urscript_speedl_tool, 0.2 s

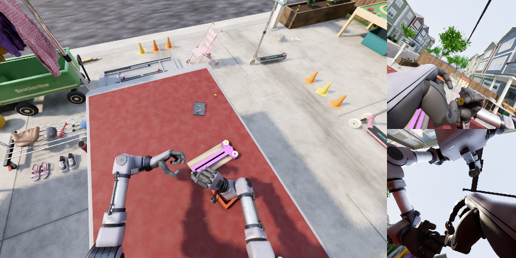R -7 646 195, -86 -17 49, -4 -92 -39, 2, tips 16 34 109, 22 57 109, 5 45 63, -12 43 56, -28 40 51. L -43 643 212, 86 19 -47, -51 36 -78, 15, tips 16 -26 109, 23 -68 110, 5 -43 74, -11 -40 66, -27 -37 60. Base. Head 0 58. Camera 1627, 0 85 53, 100 0 0

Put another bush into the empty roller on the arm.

speedl(in_tool([-0.001, 0.004, 0.013, -0.06, 0.01, 0.00]), a=5) # right
rq_move(254) # right
set_thumb([0.000, 0.000, 0.000]) # right
set_index([0.000, 0.000, 0.000]) # right
set_middle([0.000, 0.000, 0.000]) # right
set_ring([0.000, 0.000, 0.000]) # right
set_little([0.000, 0.000, 0.000]) # right
speedl(in_tool([0.002, -0.007, 0.047, -0.01, 0.08, 0.02]), a=5) # left
rq_move(216) # left
set_thumb([0.000, 0.000, 0.000]) # left
set_index([0.000, 0.000, 0.000]) # left
set_middle([0.000, 0.000, 0.000]) # left
set_ring([0.000, 0.000, 0.000]) # left
set_little([0.000, 0.000, 0.000]) # left
set_base([0.000, 0.000, 0.00])
set_head([0.00, 0.00])
